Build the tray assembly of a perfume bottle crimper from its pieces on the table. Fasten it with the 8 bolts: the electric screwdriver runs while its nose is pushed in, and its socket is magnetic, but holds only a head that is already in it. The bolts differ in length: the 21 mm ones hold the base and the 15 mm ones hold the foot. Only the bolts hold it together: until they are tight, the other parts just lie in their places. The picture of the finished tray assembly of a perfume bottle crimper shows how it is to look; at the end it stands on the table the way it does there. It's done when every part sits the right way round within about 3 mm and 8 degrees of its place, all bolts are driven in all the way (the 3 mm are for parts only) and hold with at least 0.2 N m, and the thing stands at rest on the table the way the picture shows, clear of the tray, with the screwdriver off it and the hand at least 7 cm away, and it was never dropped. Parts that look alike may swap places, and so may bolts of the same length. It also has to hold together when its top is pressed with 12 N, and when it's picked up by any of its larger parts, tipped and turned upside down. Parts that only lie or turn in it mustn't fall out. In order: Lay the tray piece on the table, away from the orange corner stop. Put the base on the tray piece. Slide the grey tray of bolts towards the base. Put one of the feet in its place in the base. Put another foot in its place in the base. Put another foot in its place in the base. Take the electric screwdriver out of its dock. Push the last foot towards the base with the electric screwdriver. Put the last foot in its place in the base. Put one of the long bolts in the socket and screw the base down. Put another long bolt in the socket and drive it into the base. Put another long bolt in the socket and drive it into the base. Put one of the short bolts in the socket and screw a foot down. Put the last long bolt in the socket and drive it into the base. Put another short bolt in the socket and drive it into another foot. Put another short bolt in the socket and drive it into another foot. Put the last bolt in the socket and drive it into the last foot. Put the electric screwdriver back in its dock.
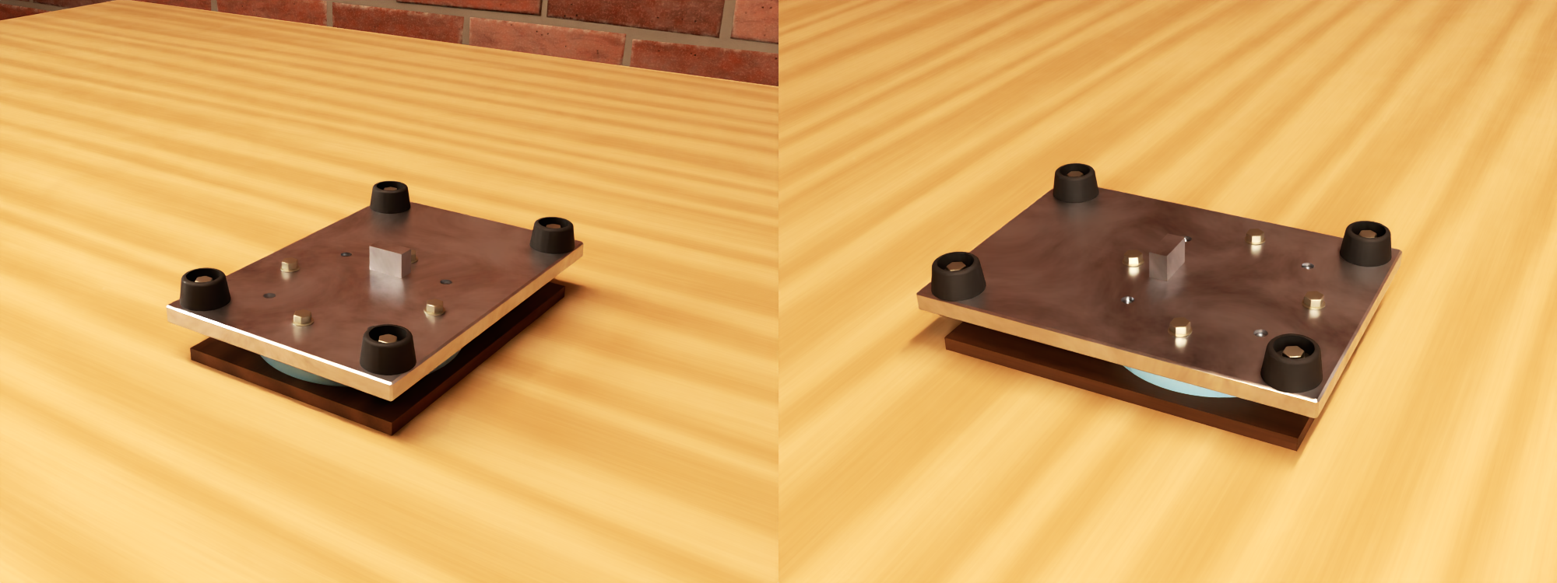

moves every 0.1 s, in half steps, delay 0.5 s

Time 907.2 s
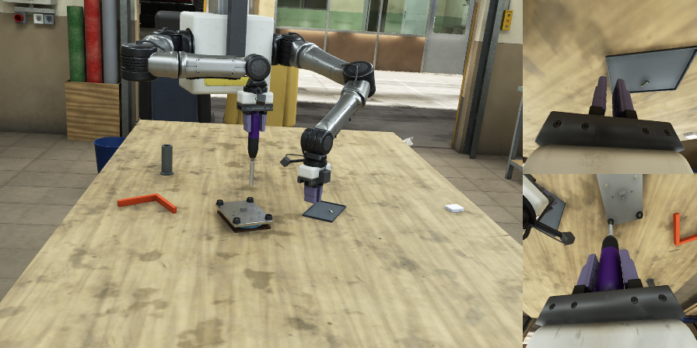C519 R501606642503600496406501465033e419561634 L553658636507599493574500567013e588572700

L510514502493510496500
hold
L500502500500500500500
hold
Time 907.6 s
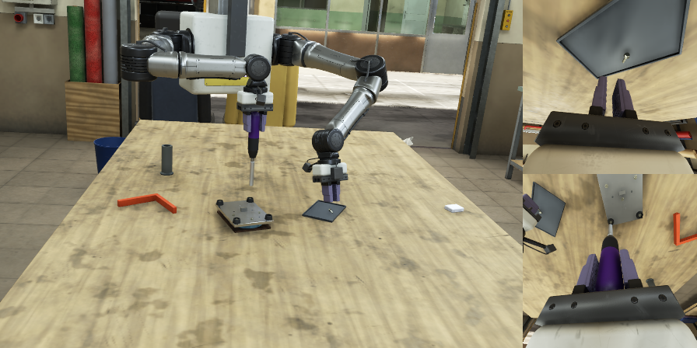C519 R501606642503600496406501465033e419561634 L567659640514594469592499539013e599569710

hold
hold
hold
hold
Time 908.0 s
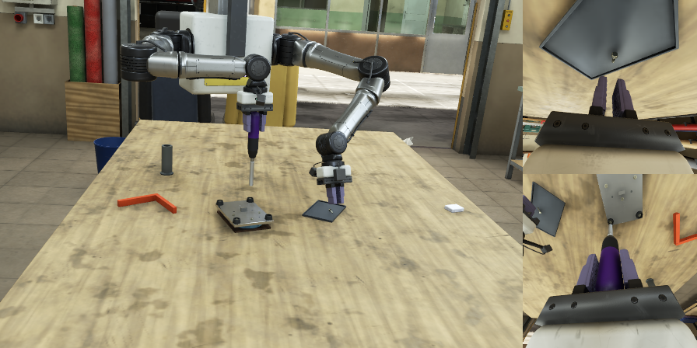C519 R501606642503600496406501465033e419561634 L568661640514593465594499535013e600570711

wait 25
L500504500500498500500
L501512504500494500500
L498524508500492500500
L498530510500490500500
L496528507
L500520502
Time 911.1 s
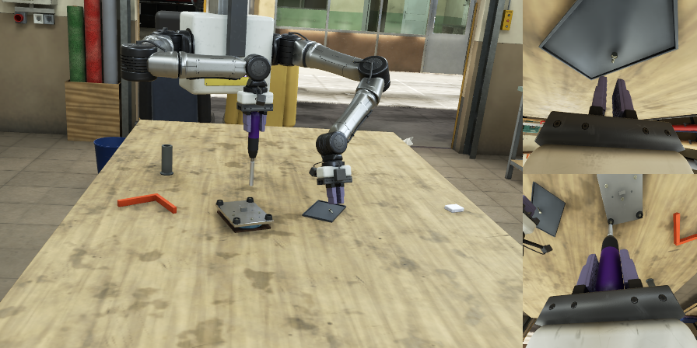C519 R501606642503600496406501465033e419561634 L568661640514593466593499535013e599570711

hold
L502502499
L500500500500500500495
hold
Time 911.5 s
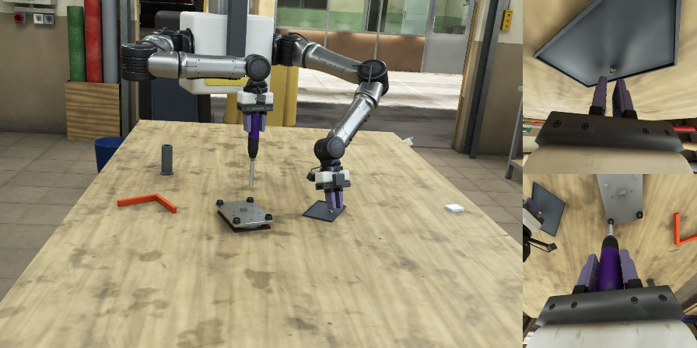C519 R501606642503600496406501465033e419561634 L567666642516593466591499541013e599574711

L500500500500500500495
hold
L500500500500500500497
hold
hold
